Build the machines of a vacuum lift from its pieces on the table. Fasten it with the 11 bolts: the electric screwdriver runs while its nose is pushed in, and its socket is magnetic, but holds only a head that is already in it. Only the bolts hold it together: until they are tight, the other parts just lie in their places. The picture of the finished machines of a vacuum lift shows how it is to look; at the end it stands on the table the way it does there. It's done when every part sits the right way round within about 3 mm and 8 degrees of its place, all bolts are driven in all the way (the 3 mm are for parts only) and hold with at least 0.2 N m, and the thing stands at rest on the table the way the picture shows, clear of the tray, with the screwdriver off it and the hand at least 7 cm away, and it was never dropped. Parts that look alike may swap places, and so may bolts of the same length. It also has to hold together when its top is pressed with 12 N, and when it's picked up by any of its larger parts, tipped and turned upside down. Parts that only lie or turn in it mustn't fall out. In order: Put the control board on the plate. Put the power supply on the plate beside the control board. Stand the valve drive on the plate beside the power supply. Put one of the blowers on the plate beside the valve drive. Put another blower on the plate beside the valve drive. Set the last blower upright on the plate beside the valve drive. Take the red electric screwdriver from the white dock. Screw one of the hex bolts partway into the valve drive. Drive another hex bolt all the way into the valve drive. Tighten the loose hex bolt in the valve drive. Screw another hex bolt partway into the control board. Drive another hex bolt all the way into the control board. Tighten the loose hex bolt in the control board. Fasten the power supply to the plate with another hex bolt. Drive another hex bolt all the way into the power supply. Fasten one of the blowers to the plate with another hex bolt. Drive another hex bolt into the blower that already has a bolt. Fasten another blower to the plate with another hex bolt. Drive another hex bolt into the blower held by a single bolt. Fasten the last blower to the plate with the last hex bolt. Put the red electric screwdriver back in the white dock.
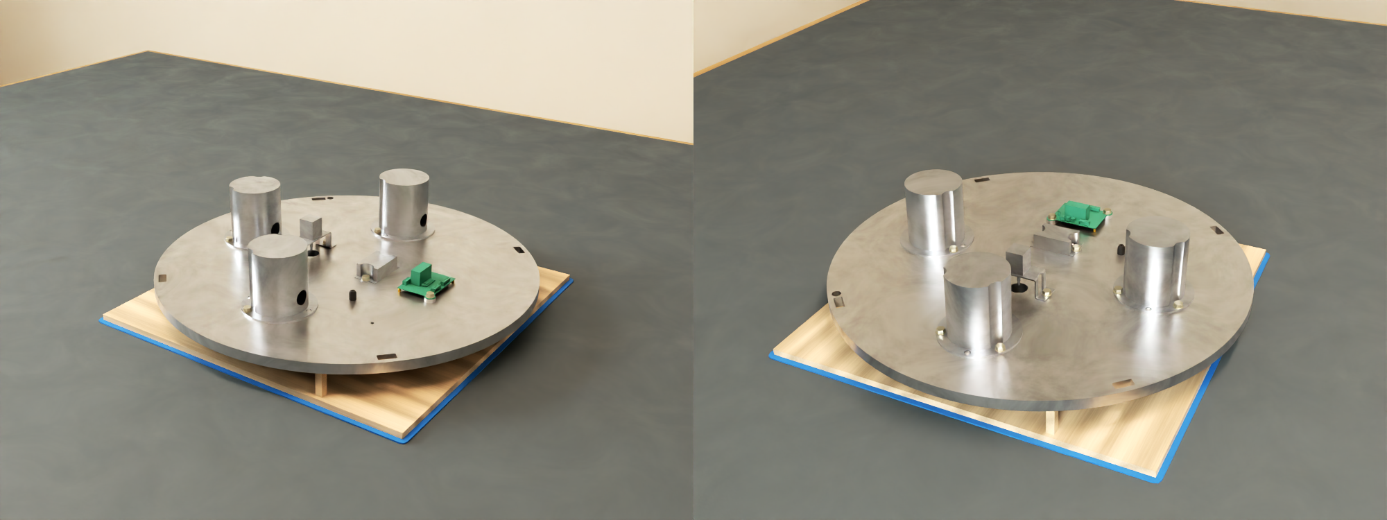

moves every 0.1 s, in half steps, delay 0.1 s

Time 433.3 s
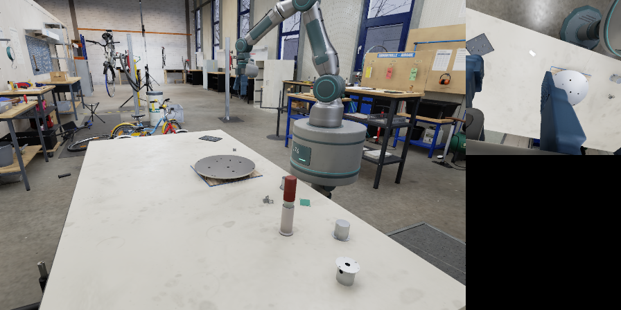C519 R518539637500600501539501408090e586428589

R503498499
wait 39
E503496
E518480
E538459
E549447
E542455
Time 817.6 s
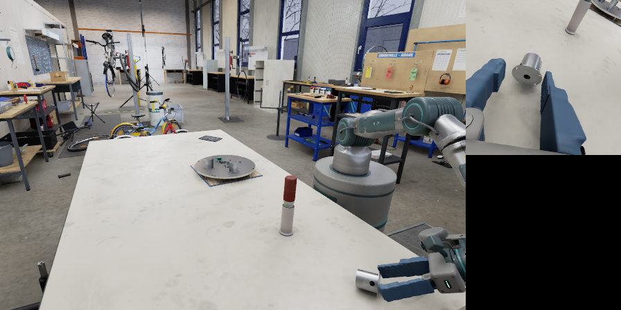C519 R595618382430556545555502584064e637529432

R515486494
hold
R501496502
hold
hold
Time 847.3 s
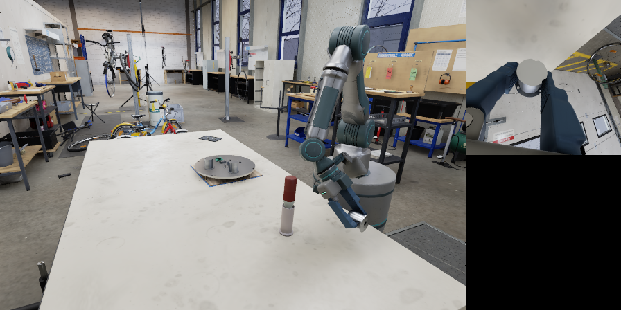C519 R601608428558573463577466554043e597480486

R462502603533526489500
R462500604533528491500
R460502603534528491500
R459500605533526489500
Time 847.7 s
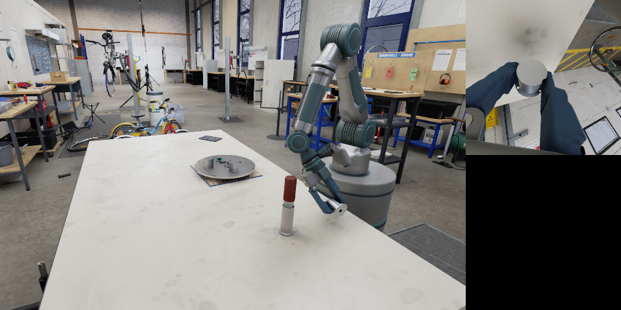C519 R593609450557576469582450527043e594477496

R457498607532526489500
R458496610534526489500
R458496610533526489500
R459498607533526491500
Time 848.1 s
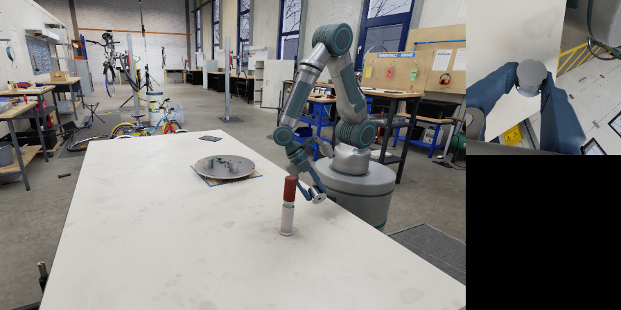C519 R585609472558577475579439498043e590476506

R462500604534526489500
R460498603534526489500
R459496603534526489500
R459494603534526489500
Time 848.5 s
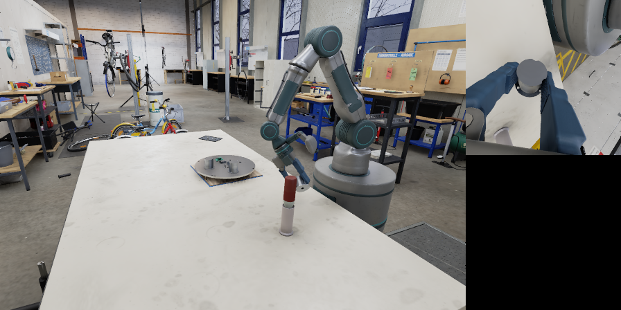C519 R576609494560578481571437467043e585477515

R456494601535528489500
R456496602533528490500
R459496602534526490500
R458494601534526490500
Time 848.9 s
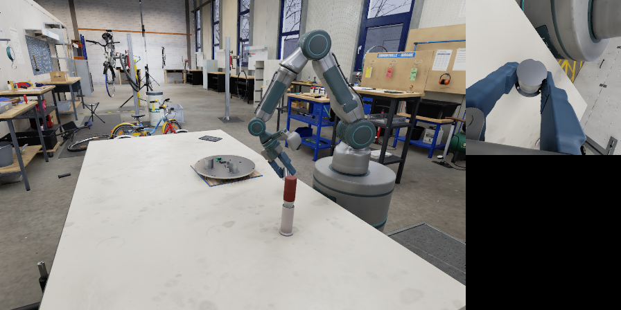C519 R567609515563577486556443440043e580479525

R459494601533526488500
R460496603534526488500
R459496603536526489500
R460496603535526489500
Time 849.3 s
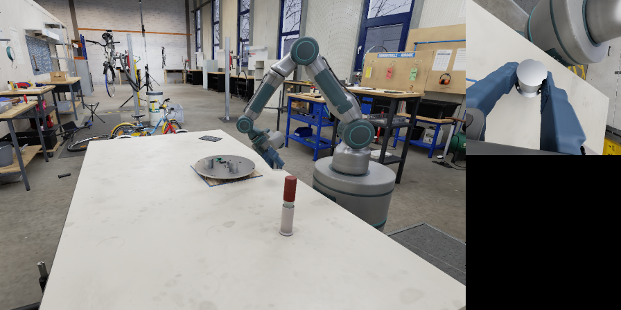C519 R559608537567574491537456418043e573484534

R460498602535526490500
R459496606534526490500
R458494605534528490500
R454494604534528490500
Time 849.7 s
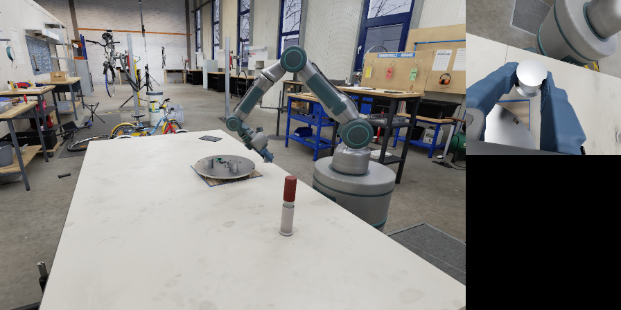C519 R550608558571570494516475405043e566491544

R450496601534526489500
R434500574529522491500
R414500538521516493500
R400498502514508495500
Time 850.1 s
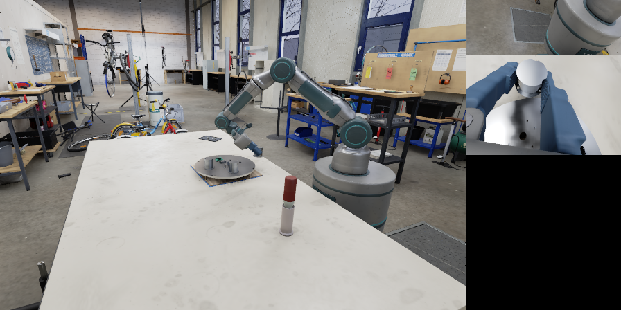C519 R537608576575566494497495400042e559503554

R400496476
R419502471
R447512478
R474520491
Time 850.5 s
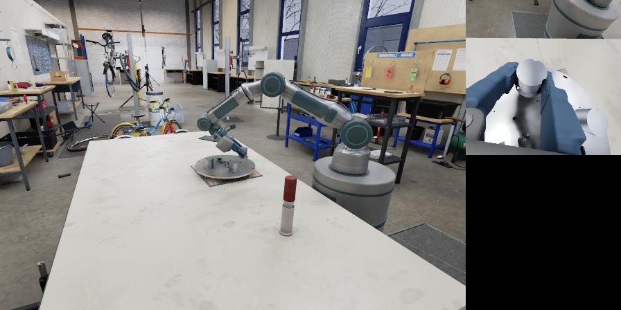C519 R517609571576565496495499400043e547520552

R490524498
R498518502
hold
R502498500
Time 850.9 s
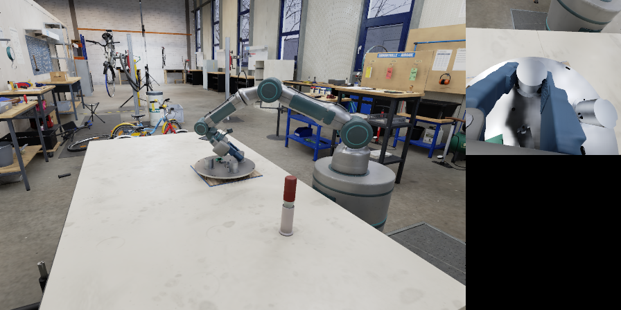C519 R515614571576565495495499400043e545523552

hold
R502494498502502500500
hold
R502494500
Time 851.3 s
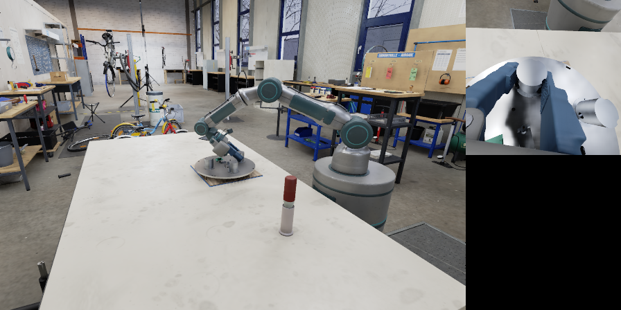C519 R515614571576565495494500400043e545523552

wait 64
R502496498502502500500
R500498498502506498500
R500500498502506498500
R502502500
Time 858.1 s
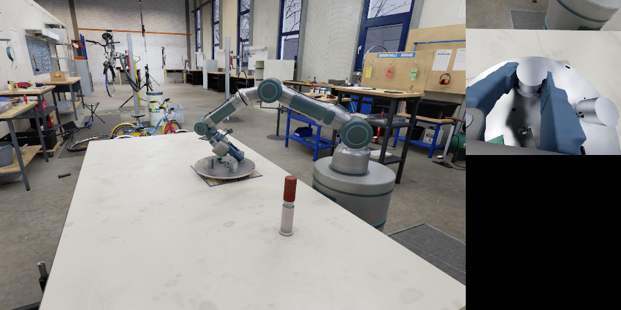C519 R515614571576564493491500400043e545525553

R504502500500502500500
R504502500
hold
R502500500
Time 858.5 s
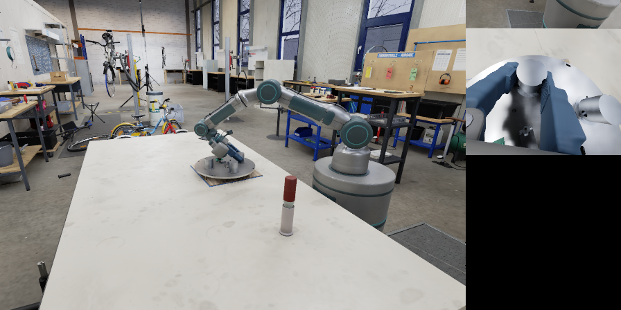C519 R515615571576564492490500401043e545525553

hold
R502502500
hold
R502496500
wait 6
R504498500500500500515
R504498500500500502506
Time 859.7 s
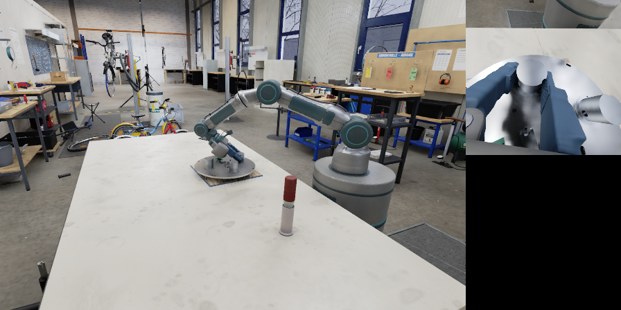C519 R515615571576564492490500401043e544526553

hold
hold
hold
R502492498
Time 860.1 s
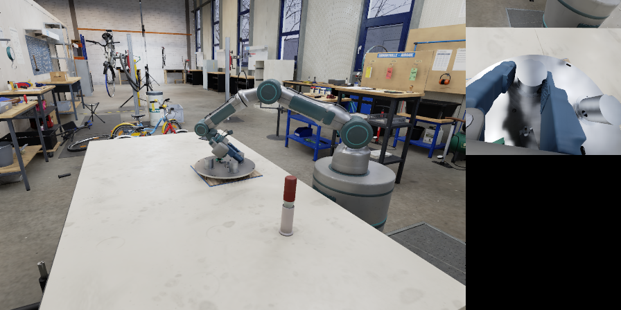C519 R515616571576565492490500401049e545525553

R502486496
R502466496
R504444498
R504440498
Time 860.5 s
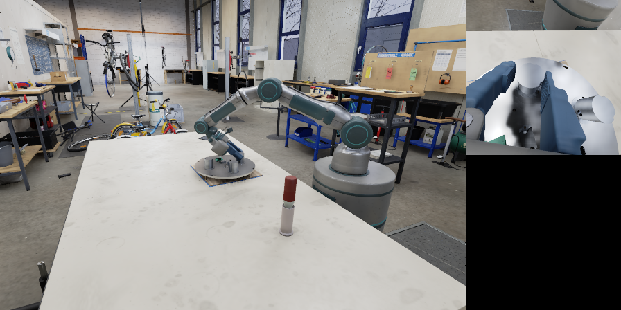C519 R515611571576565492490500401049e545523553

R504452498
R502472498
R502486498
hold
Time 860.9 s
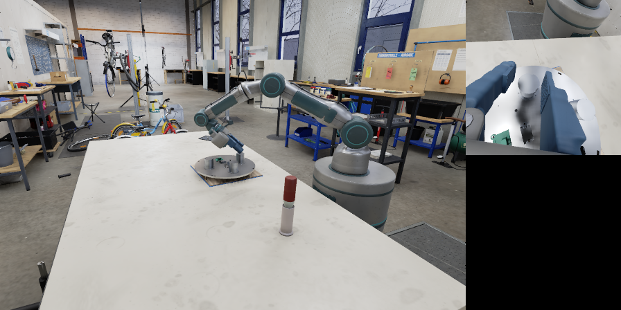C519 R515603570576565492490500401049e548518552

hold
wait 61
R502496500500500500512
R502486500502500502500
R502470502502500504500
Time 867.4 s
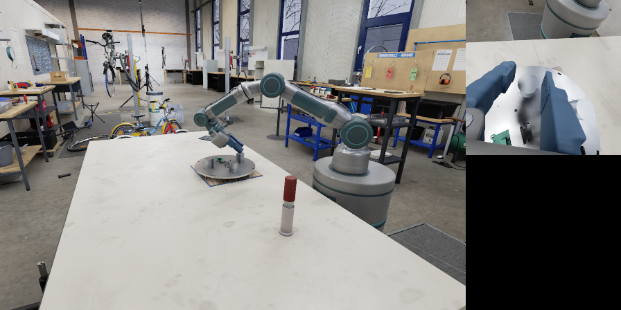C519 R515603570576565492490500401049e548518552

R502440502503498510500
R500414500502496514500
R504404481496490519500
R510414459486480520500
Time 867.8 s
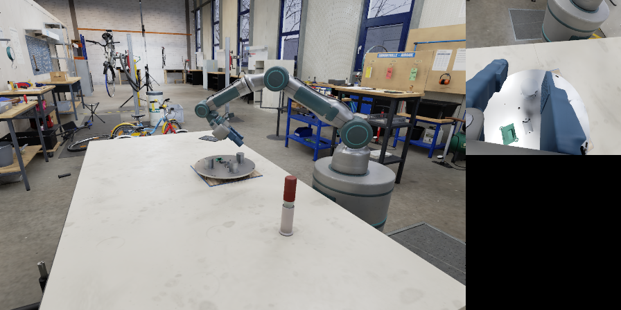C519 R515591571572569494491501400061e553509551

R516438435475468518500
R519468420466458513500
R519490412461454509500
R518496412461454508500
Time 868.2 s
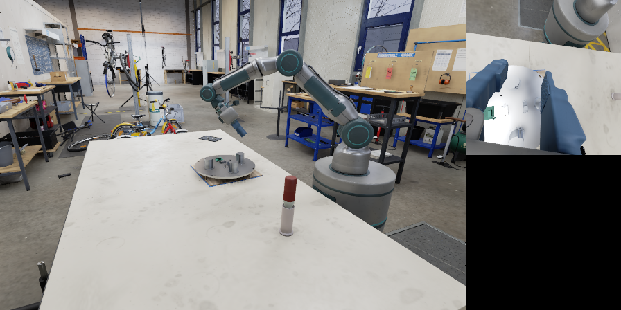C519 R517578559563577497514485402061e563494542

R516498411461456509500
R518498411460456509500
R518496410458456509500
R516496410461454509500
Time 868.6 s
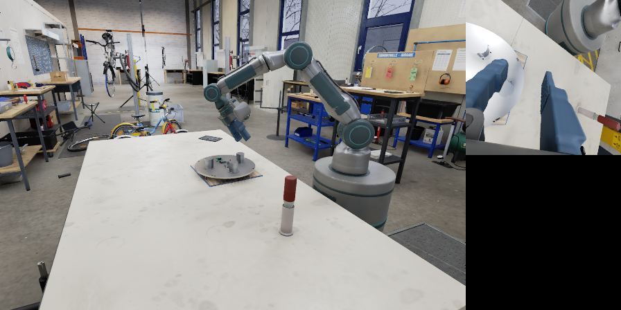C519 R521579539560580495547460421061e568488534

R519498408461454510500
R522500405460456508500
R520502404459456509500
R520500406458456510500
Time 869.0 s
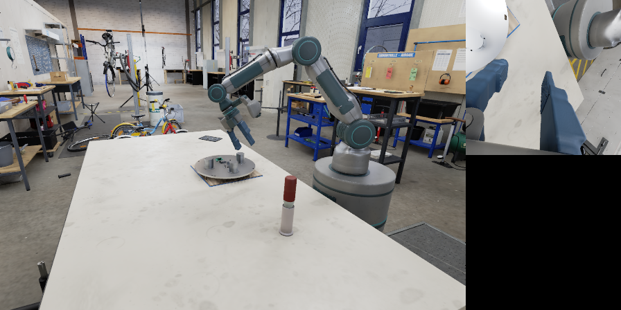C519 R524579520557582492572446457061e573484526

R518500405459456510500
R518498405459456510500
R518498406461454508500
R522496408461454509500
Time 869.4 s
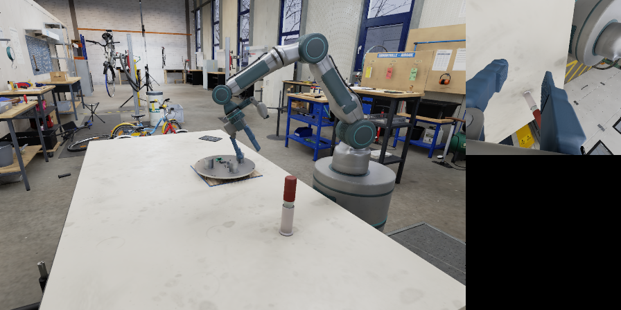C519 R528579499555582486583445501061e576482519

R522496408460456509500
R522496412459456509500
R520496414459456510500
R521496414460456508500
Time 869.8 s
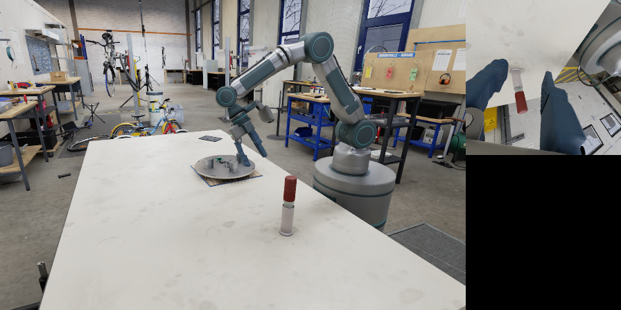C519 R532579477556581481577459549061e578482511

R521496413459456508500
R520498410460454509500
R518498409460456510500
R519500412460458509500
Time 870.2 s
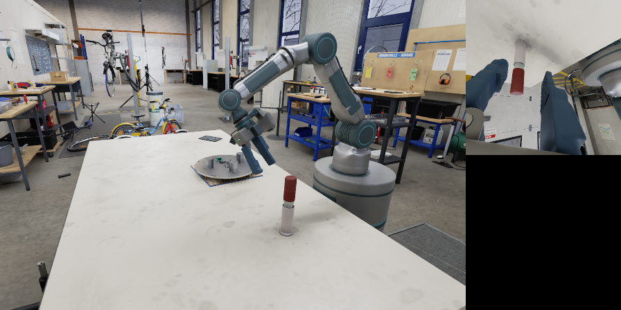C519 R536579461557579478559479578061e577484505

R518504435471468508500
R520512463484484505500
R515512484494496501500
hold
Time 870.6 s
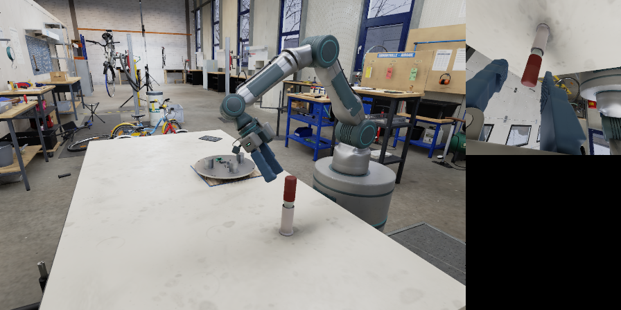C519 R540581446559577476538500592061e577486499

hold
hold
hold
hold
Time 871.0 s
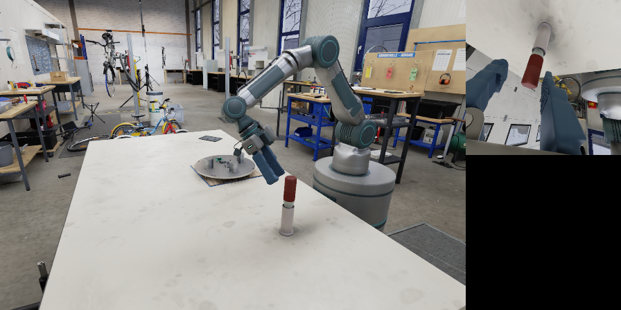C519 R541581445559577475539500592061e577486499

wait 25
R504500500
R510508498
R518518492
R527528487
R531534485
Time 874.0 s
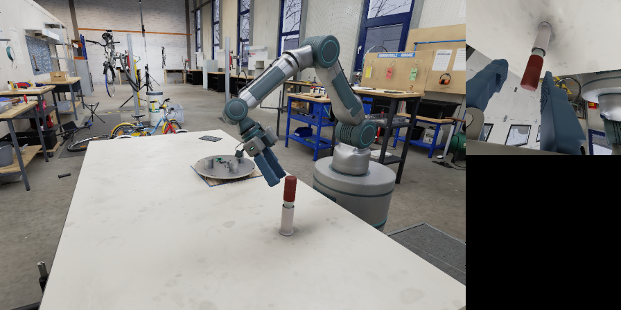C519 R542583445559576475539500592061e577486498

R528530488
R523524493
R520520496
R518518497
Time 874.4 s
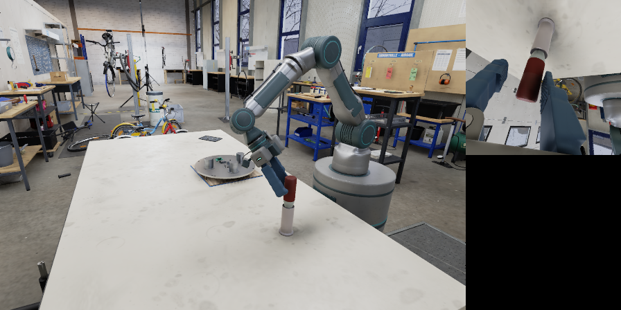C519 R548590442559576475539500592061e578487496

R514514496
R509508496
hold
R503500501
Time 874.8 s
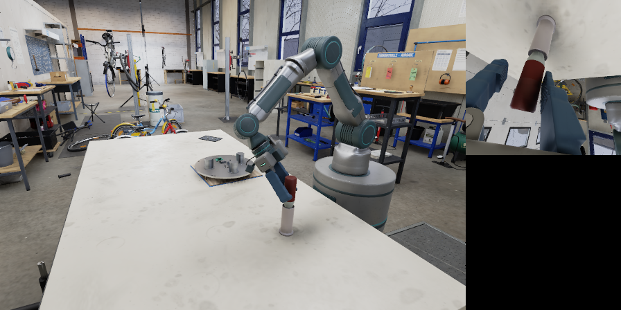C519 R551594441559576475539500592061e578487495

R503498501498500501460
R501498502500500500460
R501496502500500500460
R501498502500500500460
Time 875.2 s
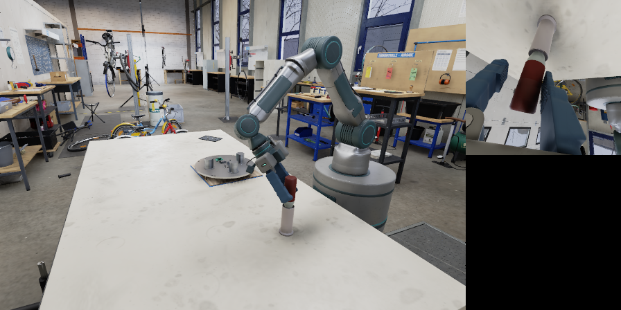C519 R551594441559576475539500592051e578487495

R503498503500500500490
R503498503500500500490
R503498503500500500490
hold
hold
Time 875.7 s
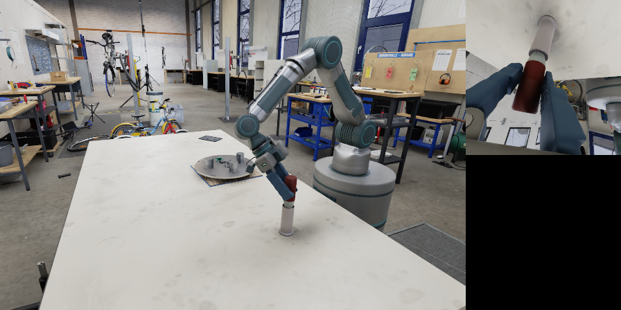C519 R551594440559577475539501592037e578487495

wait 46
R503496503
R501484502
R501470502
R501454502
R501444502
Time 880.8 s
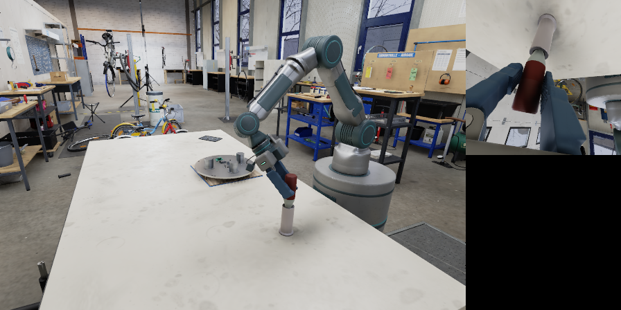C519 R551592441559577475539500592037e579486495

R500430500
R501418497
R503412497
R504414498
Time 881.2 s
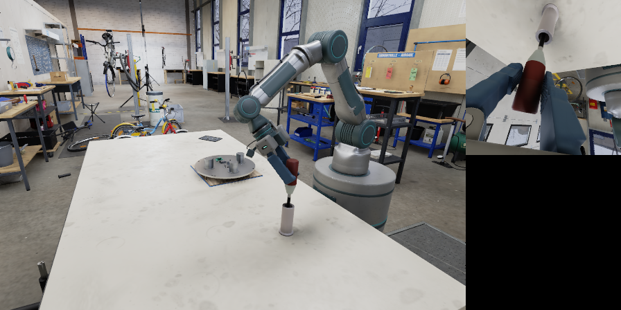C519 R551578440559577475539500592037e584481498

R503426501
R503444503
R501468502
R501488502
